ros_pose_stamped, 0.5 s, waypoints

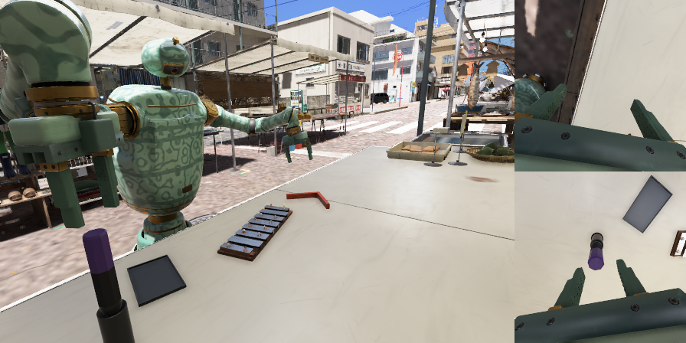R 530 -590 252, 1 2 -100, -25 97 2, 52. L 504 412 103, 21 0 -98, 96 -18 20, 105. Base. Camera 874 -787 374, -43 86 -25, 90 44 -5
right_pose: {position: {x: 0.5298, y: -0.5904, z: 0.2517}, orientation: {x: -0.125, y: 0.992, z: 0.010, w: 0.005}}
right_gripper: {position: 0.0521}
left_pose: {position: {x: 0.5040, y: 0.4115, z: 0.1031}, orientation: {x: 0.764, y: 0.637, z: 0.080, w: 0.066}}
left_gripper: {position: 0.1045}
base: {forward: 0.0000, left: 0.0000, turn_left: 0.000}

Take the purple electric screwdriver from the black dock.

right_pose: {position: {x: 0.5313, y: -0.6005, z: 0.2543}, orientation: {x: -0.122, y: 0.993, z: 0.001, w: 0.001}}
left_pose: {position: {x: 0.5038, y: 0.4116, z: 0.1032}, orientation: {x: 0.764, y: 0.637, z: 0.080, w: 0.066}}
base: {forward: 0.0000, left: 0.0000, turn_left: 0.001}
